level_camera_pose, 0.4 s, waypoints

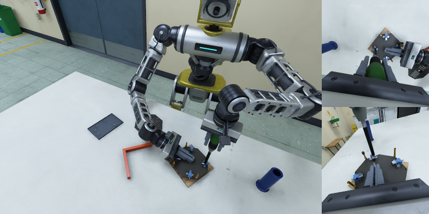R 144 622 364, 86 37 -35, -38 0 -93, 3. L 201 488 340, -1 100 -1, -88 0 48, 36. Base. Camera 658, 3 68 73, 100 -4 0
R536655341586537465462500407003 L550622335499600499412500548036 B500500500

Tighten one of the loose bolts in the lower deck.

R536656341586538465462501407005 L550624333499600499412500548026
